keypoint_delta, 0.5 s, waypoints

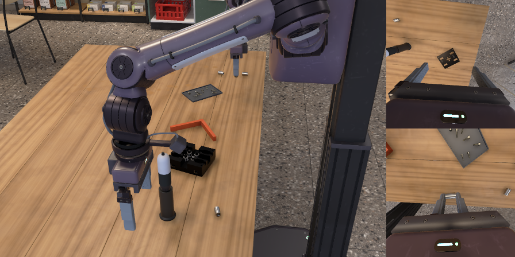R 153 768 1645, 2 100 -6, 4 5 100, 25. L -124 594 668, 0 100 0, -17 0 -99, 110. Base. Camera 896, -1 53 85, 100 3 0

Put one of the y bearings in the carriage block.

R403490341526494495507497441 L499500499501501502501500502 B500500500
